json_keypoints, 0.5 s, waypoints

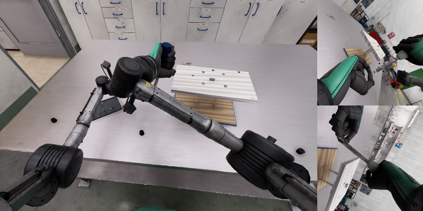R 540 -11 246, 43 -84 -32, 88 47 -3, 0, tips 35 64 102, 20 38 67, 6 37 67, -9 33 63, -22 32 60. L 515 80 117, -69 -73 -3, -72 68 13, 0, tips 19 -41 106, 20 -53 107, 7 -45 63, -10 -43 56, -22 -42 51. Base. Head 6 39. Camera 159 9 490, 65 8 -75, 11 -99 -2
{"right": {"points": [488.4, 90.2, 284.6, 531.6, -15.5, 246.3, 549.3, -6.2, 245.7], "thumb": [34.9, 64.0, 102.4], "index": [20.2, 38.1, 67.3], "middle": [5.6, 36.8, 67.3], "ring": [-9.1, 33.1, 62.6], "little": [-22.0, 31.5, 59.9]}, "left": {"points": [597.3, 167.2, 120.1, 507.7, 86.8, 118.3, 522.2, 73.2, 115.8], "thumb": [18.5, -40.7, 105.8], "index": [19.6, -53.4, 107.2], "middle": [6.7, -45.1, 63.1], "ring": [-10.0, -43.1, 55.9], "little": [-21.9, -42.1, 51.0]}, "base": [0.0, 0.0, 0.000], "head": [0.109, 0.678]}

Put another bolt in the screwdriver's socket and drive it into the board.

{"right": {"points": [489.6, 94.3, 282.3, 532.8, -11.1, 243.3, 550.5, -1.8, 242.8], "thumb": [34.4, 65.2, 101.6], "index": [20.2, 45.0, 58.2], "middle": [4.6, 44.8, 60.3], "ring": [-11.1, 43.8, 53.8], "little": [-22.9, 42.4, 48.8]}, "left": {"points": [597.1, 167.3, 120.3, 507.6, 86.8, 118.5, 522.0, 73.3, 116.0], "thumb": [19.2, -43.8, 104.6], "index": [20.3, -48.8, 104.2], "middle": [6.7, -45.2, 63.2], "ring": [-10.2, -43.3, 55.7], "little": [-21.5, -42.1, 51.0]}, "base": [-0.1, 0.2, 0.000], "head": [0.111, 0.678]}
